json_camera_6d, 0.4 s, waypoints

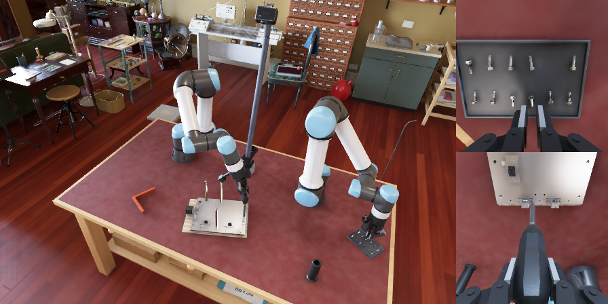R 81 181 1441, 32 77 55, 9 -60 80, 32. L 692 398 1491, -2 80 60, -51 -53 68, 10. Camera 1252, 2 -79 -61
{"right": {"position": [0.081, 0.181, 1.441], "rotation": [-0.942, 0.207, 0.264, 0.092, -0.599, 0.796], "gripper": 0.032}, "left": {"position": [0.692, 0.398, 1.491], "rotation": [-0.859, 0.297, -0.416, -0.511, -0.527, 0.679], "gripper": 0.010}}

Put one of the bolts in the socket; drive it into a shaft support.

{"right": {"position": [0.079, 0.184, 1.440], "rotation": [-0.942, 0.207, 0.265, 0.092, -0.599, 0.796], "gripper": 0.022}, "left": {"position": [0.692, 0.398, 1.491], "rotation": [-0.859, 0.298, -0.416, -0.511, -0.527, 0.679], "gripper": 0.009}}
